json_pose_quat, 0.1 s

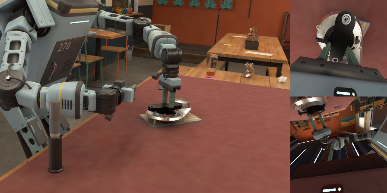R 481 -208 189, 1 100 0, -100 1 0, 35. L 595 -12 84, 0 0 -100, -69 72 0, 48. Base. Camera 907 -1389 532, -28 92 -29, 95 31 6
{"right": {"position": [0.481, -0.208, 0.189], "rotation": [0.502, -0.497, 0.504, 0.497], "gripper": 0.035}, "left": {"position": [0.595, -0.012, 0.084], "rotation": [0.002, -0.374, 0.928, 0.002], "gripper": 0.048}, "base": [0.000, 0.000, 0.000]}

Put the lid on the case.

{"right": {"rotation": [0.501, -0.496, 0.505, 0.497]}, "left": {"position": [0.594, -0.011, 0.082], "rotation": [0.001, -0.374, 0.928, 0.003], "gripper": 0.038}}
